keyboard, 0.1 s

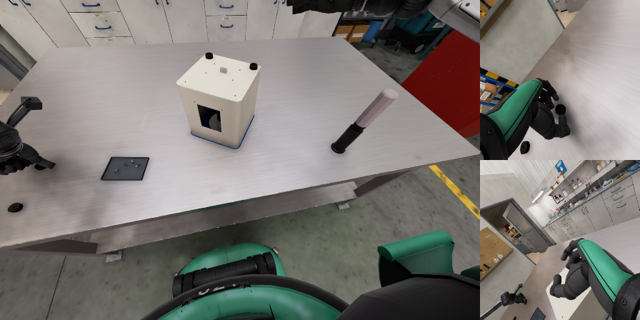R 77 81 421, -94 26 -21, -24 -8 97, 20, tips 17 22 107, 17 71 108, 7 44 74, -10 40 66, -21 39 59. L -568 438 238, 0 100 0, 99 0 -14, 20, tips 16 -22 107, 17 -71 108, 6 -44 74, -10 -40 66, -21 -39 59. Base. Camera 441, 4 85 53, 100 -5 0

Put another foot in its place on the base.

L> f1
